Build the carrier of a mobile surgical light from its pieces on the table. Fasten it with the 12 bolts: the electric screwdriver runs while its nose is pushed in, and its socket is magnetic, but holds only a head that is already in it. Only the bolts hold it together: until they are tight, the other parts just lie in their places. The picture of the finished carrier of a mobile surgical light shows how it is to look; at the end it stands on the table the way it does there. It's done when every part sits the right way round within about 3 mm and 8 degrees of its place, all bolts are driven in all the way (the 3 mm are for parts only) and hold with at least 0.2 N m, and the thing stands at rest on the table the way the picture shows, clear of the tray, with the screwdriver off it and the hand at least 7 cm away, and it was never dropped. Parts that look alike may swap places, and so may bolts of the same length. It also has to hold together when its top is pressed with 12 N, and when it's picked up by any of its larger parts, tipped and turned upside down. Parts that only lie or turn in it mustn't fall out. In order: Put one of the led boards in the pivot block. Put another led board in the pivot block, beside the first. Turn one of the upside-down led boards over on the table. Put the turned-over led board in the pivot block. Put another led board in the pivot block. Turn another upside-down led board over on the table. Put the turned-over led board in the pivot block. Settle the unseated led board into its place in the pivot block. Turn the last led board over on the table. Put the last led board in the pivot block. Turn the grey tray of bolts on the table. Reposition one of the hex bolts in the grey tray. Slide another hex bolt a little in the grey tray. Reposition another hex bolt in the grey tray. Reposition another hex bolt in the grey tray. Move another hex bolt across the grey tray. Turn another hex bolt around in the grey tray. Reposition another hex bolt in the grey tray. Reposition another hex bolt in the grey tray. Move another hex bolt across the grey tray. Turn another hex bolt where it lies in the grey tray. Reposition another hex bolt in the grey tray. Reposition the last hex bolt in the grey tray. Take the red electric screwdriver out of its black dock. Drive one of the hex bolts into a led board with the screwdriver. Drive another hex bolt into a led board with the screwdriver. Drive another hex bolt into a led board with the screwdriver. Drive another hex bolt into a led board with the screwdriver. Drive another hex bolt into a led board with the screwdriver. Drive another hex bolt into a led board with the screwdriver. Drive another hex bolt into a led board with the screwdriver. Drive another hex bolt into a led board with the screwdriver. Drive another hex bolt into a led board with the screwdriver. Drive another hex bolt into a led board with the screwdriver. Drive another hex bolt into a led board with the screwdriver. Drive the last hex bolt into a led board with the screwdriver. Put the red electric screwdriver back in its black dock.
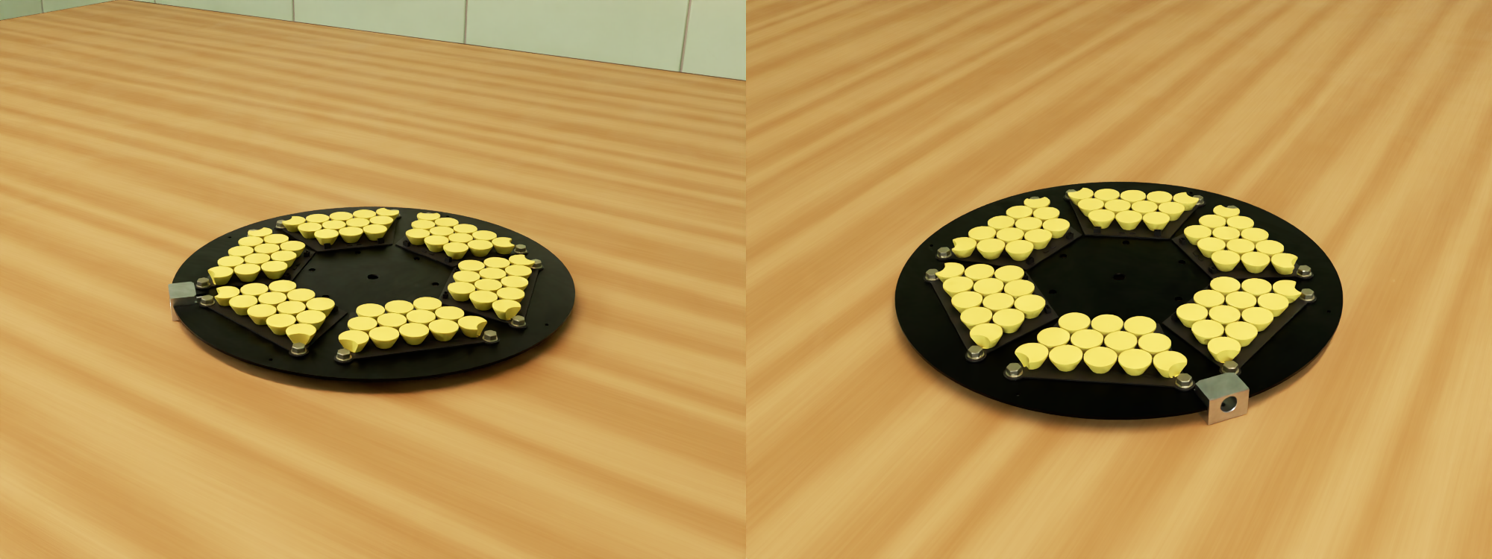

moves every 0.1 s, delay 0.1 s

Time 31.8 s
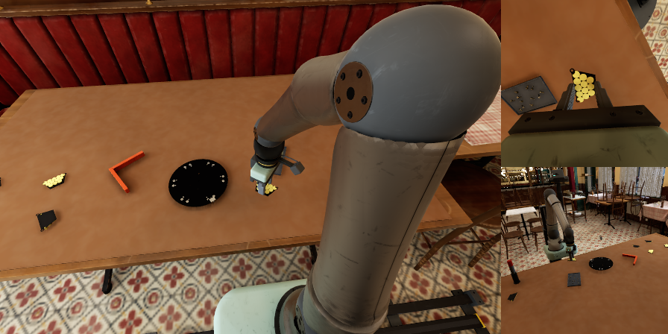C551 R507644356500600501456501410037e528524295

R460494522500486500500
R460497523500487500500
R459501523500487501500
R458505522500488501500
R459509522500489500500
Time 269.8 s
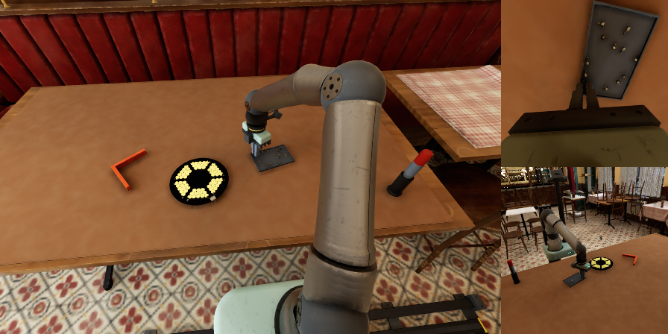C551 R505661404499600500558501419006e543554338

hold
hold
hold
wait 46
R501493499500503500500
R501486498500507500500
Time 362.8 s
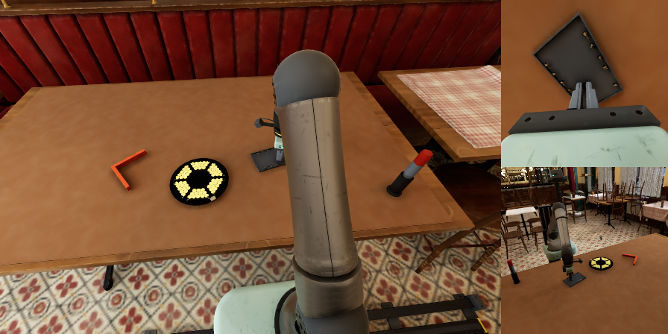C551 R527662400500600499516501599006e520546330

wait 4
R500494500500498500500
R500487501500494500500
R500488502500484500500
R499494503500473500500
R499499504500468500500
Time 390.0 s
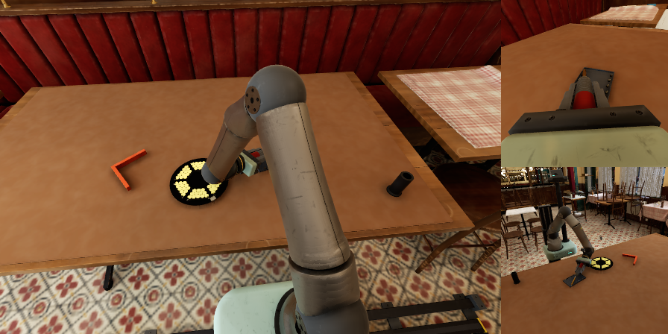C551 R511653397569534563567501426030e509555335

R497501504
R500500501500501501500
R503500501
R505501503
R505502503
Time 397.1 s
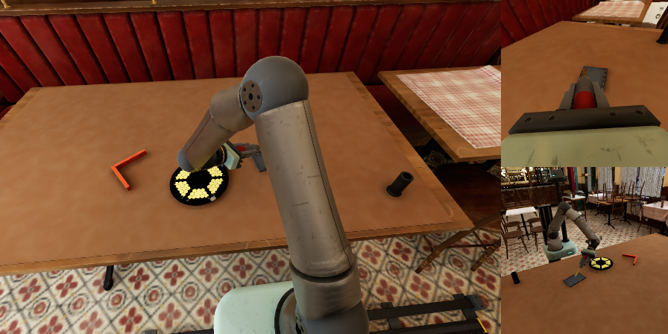C551 R496638390570547554561501421030e509545326

R461487500490505514500e504500500
R462487500490505515500
R464487500490505515500
R466487499491504515500
R467489500491504515500
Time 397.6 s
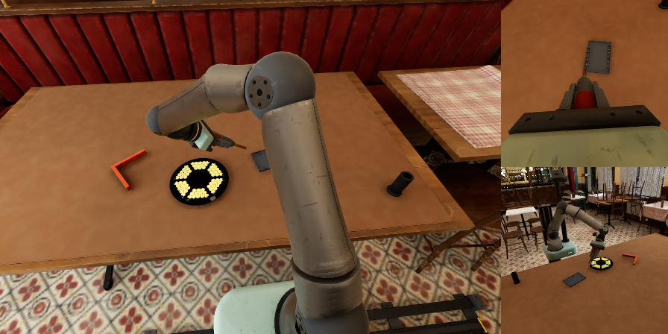C551 R475630389556575536553500415030e511546327

R467490500491505515500
R468492500492505515500
R468492499492505516500
R469494499492505516500e503510512
R469495500492505516500
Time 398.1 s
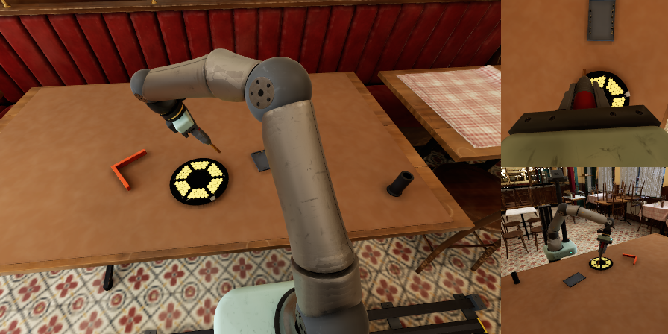C551 R457625389533593517545500411030e511550332

R470497500492505516500
R470498499493504517500
R473502499494504516500
R477507498495504514500
R486514498497503508500
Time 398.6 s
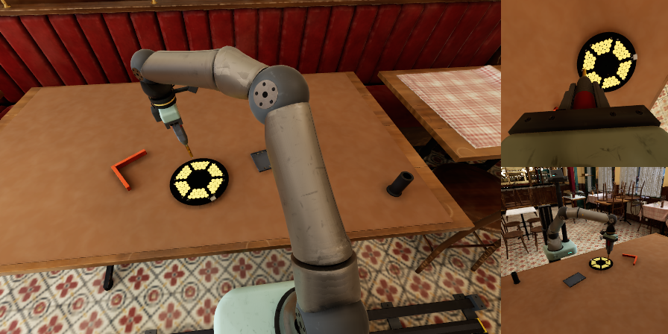C551 R441625388504600502537500407030e512556337

R496517498499501503500
R500512499
hold
hold
hold
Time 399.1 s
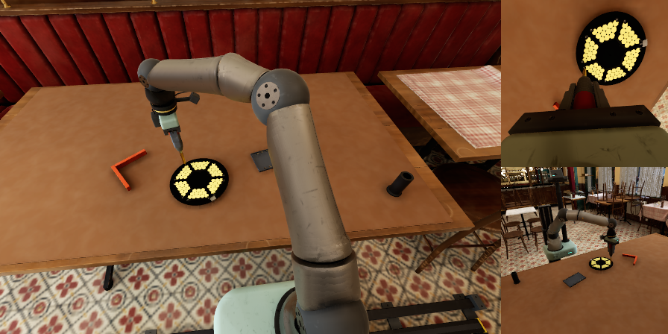C551 R439631388499600500535500406030e513557338

hold
hold
R501502500
R502506500
R502506501
R501504500
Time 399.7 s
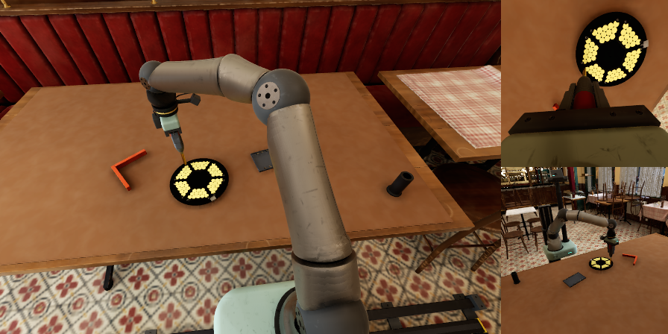C551 R439633388499600500535500406030e513557339

R501503500
R500504500
R500505500
hold
hold
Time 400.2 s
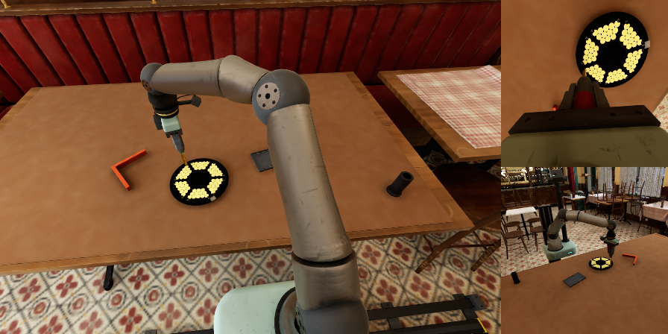C551 R439634388499600500535501406030e513557339

hold
hold
R499500500
R500497501
R500495500
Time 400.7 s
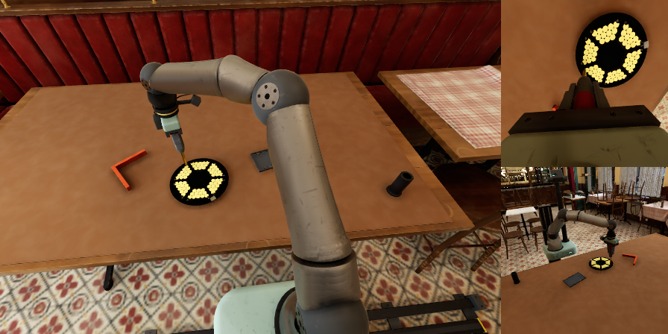C551 R440633388499600500535500407030e513557339

R500492500
hold
R500497500
hold
hold
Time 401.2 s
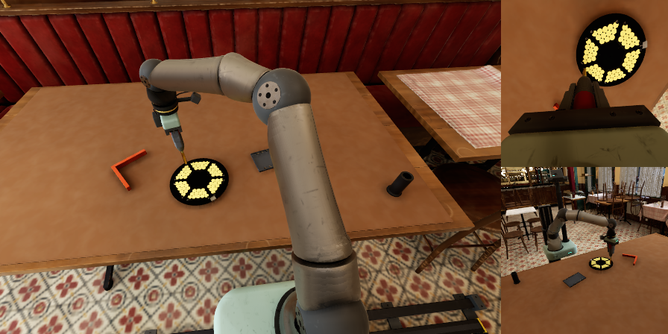C551 R440631388499600500536500407030e513557338

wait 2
R499501500
R498504499
R498505499
R500505499
R500504500
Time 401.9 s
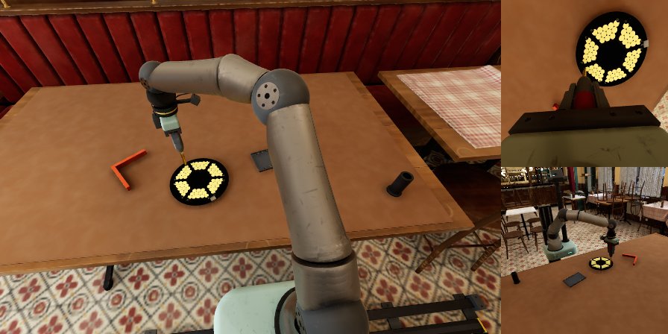C551 R439633388499600500535500407030e513557338

R500503500
R500502500
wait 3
R500501500
hold
hold
R501500500
R501499500
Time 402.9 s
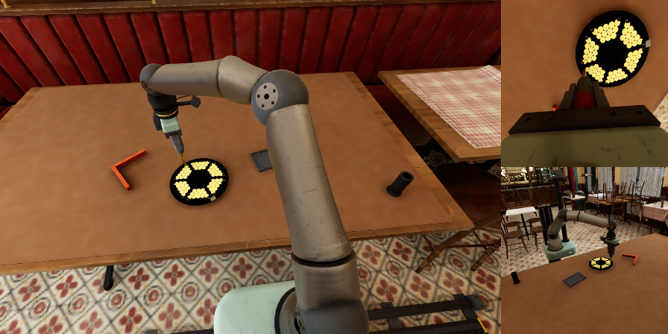C551 R439634388499600500535500407030e513558339

R501502500
R500505500
R500506500
hold
R500504500
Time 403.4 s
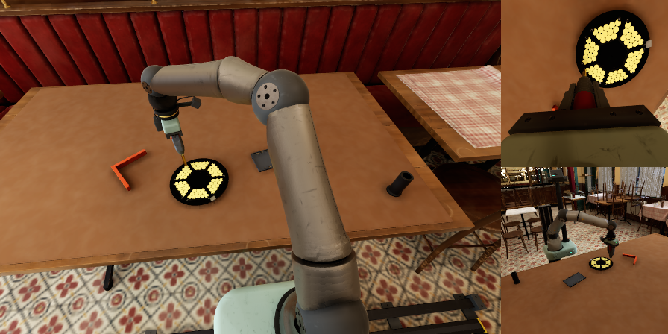C551 R439635388499600500536501407030e513558339

hold
R500501501
R500498500
R499498500
hold
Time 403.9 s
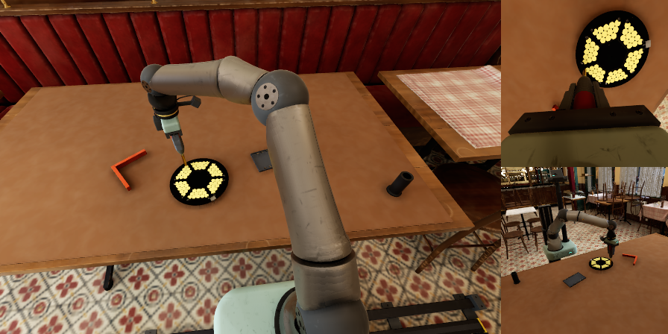C551 R439634388499600500535500406030e512558339

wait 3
R500500500
R500502500
R500505500
R500506500
R500505500
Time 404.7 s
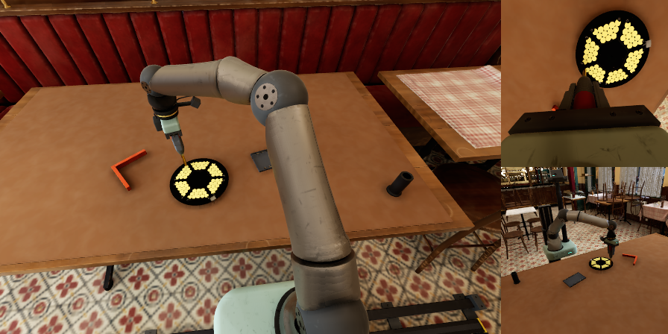C551 R439635388499600500536500407030e512558339

hold
hold
hold
hold
hold
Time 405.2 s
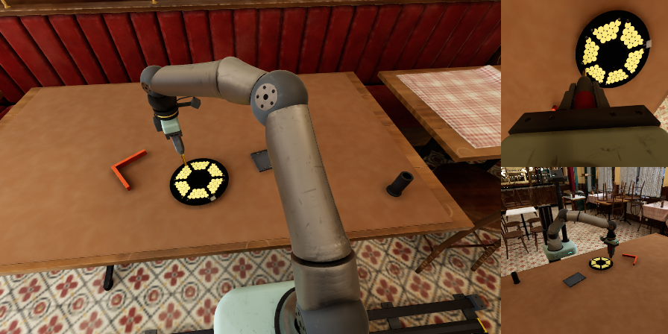C551 R439635388499600500536500407030e512558339

hold
R500501500
R500499500
R500499500
hold
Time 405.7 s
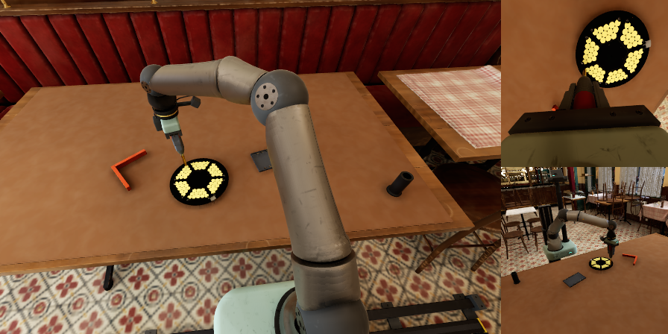C551 R439634388499600500536500407030e512558339

hold
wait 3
R500503499500500501500e504502503
R501508499501500501500
R502512498501500502500
R502514497502500502500
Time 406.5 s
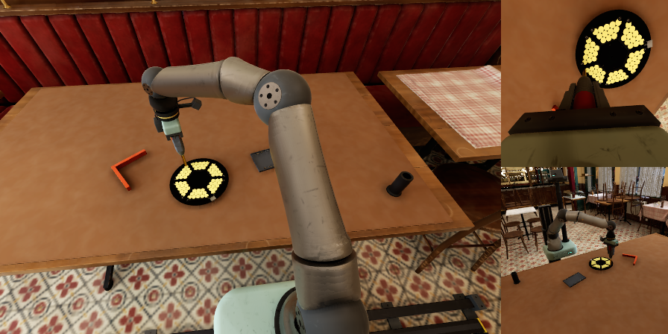C551 R439636387497600502535503407030e514557339

R502516498
R502518499500500501500
hold
R501518500
hold
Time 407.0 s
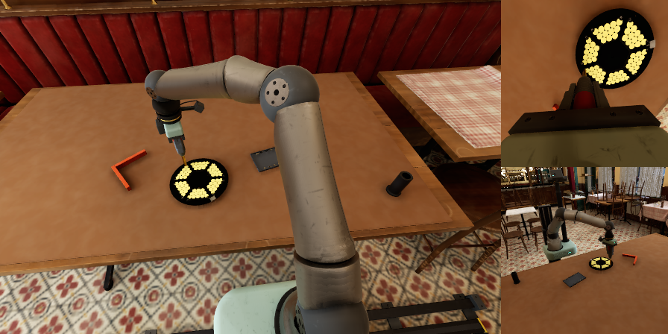C551 R440636387495600505535506407030e516555338

hold
hold
hold
hold
hold
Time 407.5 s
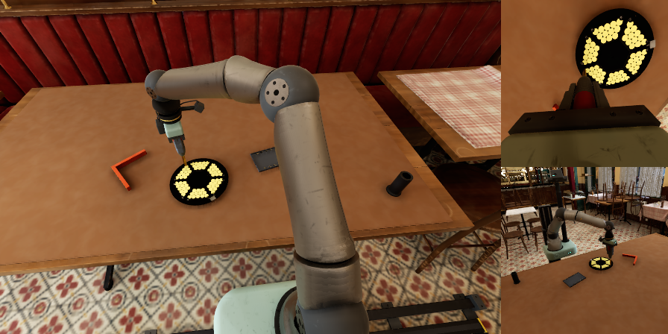C551 R440636387495600505535506407030e516555338

hold
hold
hold
hold
hold
